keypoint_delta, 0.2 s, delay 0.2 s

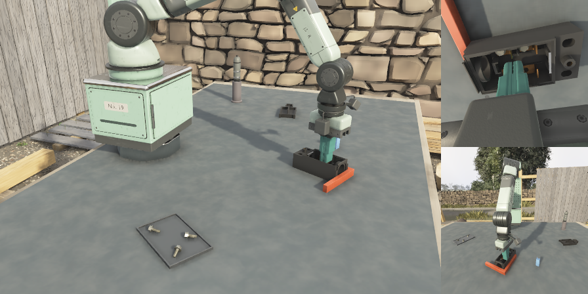R 280 431 924, 1 100 1, -69 0 73, 0. Camera 476, 0 40 92, 100 1 0

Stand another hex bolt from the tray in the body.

R500497500510500489490500511
